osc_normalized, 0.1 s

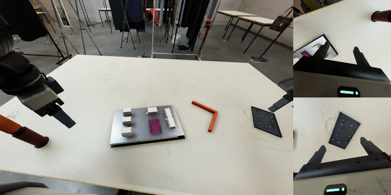R 441 -549 107, 0 0 -100, 23 -97 0, 110. L 255 279 185, 1 0 -100, 47 88 0, 75. Base. Head 6 46. Camera 120 9 436, 69 8 -72, 11 -99 0

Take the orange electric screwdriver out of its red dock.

[0.000, 0.000, 0.000, 0.000, 0.000, 0.000, -1.00, -0.024, 0.132, 0.052, -0.003, -0.002, -0.138, -0.37, 0.000, 0.000, 0.000, 0.000, 0.000]
